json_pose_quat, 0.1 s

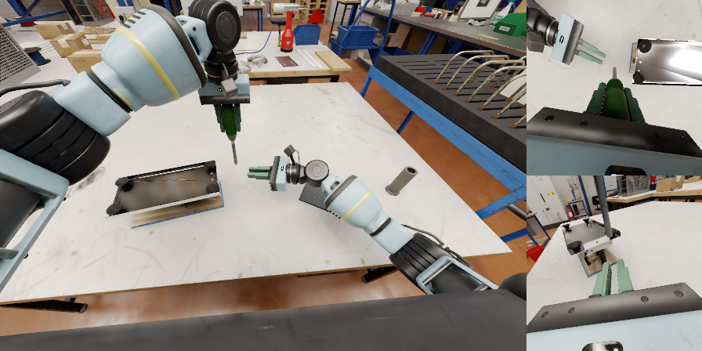R 590 2 95, 28 94 -20, 96 -27 6, 12. L 607 50 266, 0 1 -100, 0 100 1, 31. Base. Camera 195 -7 537, 65 -5 -76, -8 -100 0
{"right": {"position": [0.590, 0.002, 0.095], "rotation": [0.362, -0.606, -0.483, -0.517], "gripper": 0.012}, "left": {"position": [0.607, 0.050, 0.266], "rotation": [0.000, 0.002, -1.000, -0.004], "gripper": 0.031}, "base": [0.000, 0.000, 0.000]}

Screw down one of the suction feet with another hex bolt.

{"right": {"position": [0.584, -0.015, 0.093], "rotation": [0.356, -0.548, -0.564, -0.505]}, "left": {"position": [0.615, 0.083, 0.277], "rotation": [0.001, 0.002, -1.000, 0.000], "gripper": 0.001}}
